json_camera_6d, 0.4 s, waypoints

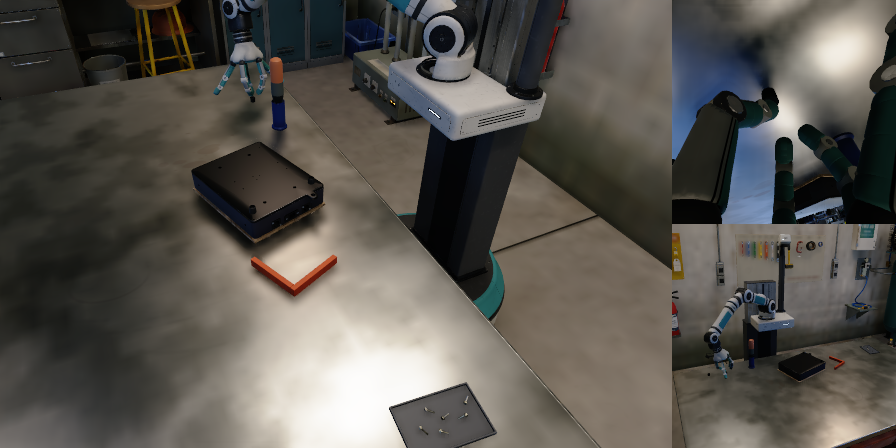R -271 -435 1616, 14 93 35, 40 28 -87, 28, tips 0 -22 147, 112 -36 130, 13 18 146, -13 18 147, -111 -36 131. Base. Camera 773, 2 -76 -65
{"arm": {"position": [-0.271, -0.435, 1.616], "rotation": [0.907, -0.260, 0.330, 0.398, 0.277, -0.875], "gripper": 0.028, "thumb": [0.000, -0.022, 0.147], "index": [0.112, -0.036, 0.130], "middle": [0.013, 0.018, 0.146], "ring": [-0.013, 0.018, 0.147], "little": [-0.111, -0.036, 0.131]}, "base": [0.000, 0.000, 0.000]}

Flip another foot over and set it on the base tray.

{"arm": {"position": [-0.271, -0.433, 1.618], "rotation": [0.908, -0.261, 0.329, 0.397, 0.277, -0.875], "gripper": 0.028, "thumb": [0.000, -0.022, 0.147], "index": [0.114, -0.037, 0.128], "middle": [0.012, 0.017, 0.146], "ring": [-0.013, 0.017, 0.147], "little": [-0.114, -0.037, 0.128]}, "base": [0.000, 0.000, 0.000]}
